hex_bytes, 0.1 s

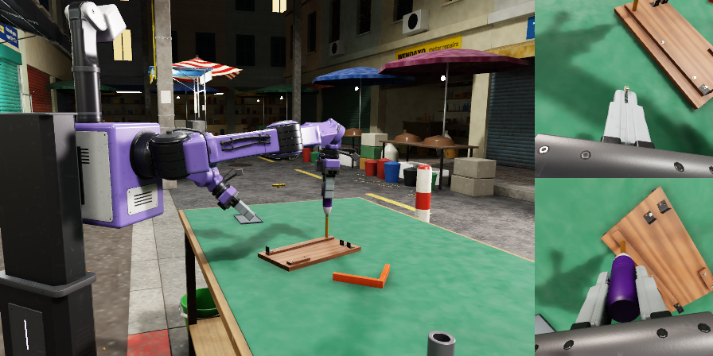R 203 266 1369, -5 100 -1, 13 0 -99, 31. L -62 347 1393, 74 67 -6, -8 0 -100, 2. Base. Camera 1203, 0 15 99, 100 0 0

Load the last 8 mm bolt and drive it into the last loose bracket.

800800800800800800C50800800800800800800FF4800800800
